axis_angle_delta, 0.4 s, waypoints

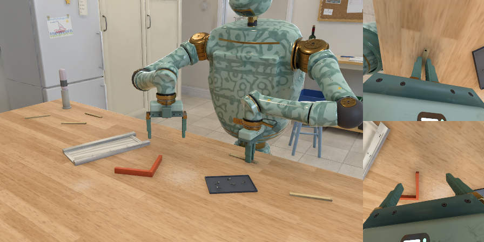R 500 -120 861, 0 0 -100, -64 77 0, 110. L 330 129 772, -1 0 -100, 100 -4 -1, 11. Base. Camera 1325 535 1286, -77 -55 -33, -58 81 1

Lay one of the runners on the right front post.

right position: -0.1 0.5 0.1; rotation: 0.92 0.06 -0.39 6.1; gripper: 10.8
left position: 0.3 -0.2 2.1; rotation: -0.69 -0.25 -0.68 1.5; gripper: 0.0
base: 0.0 0.0 0.0
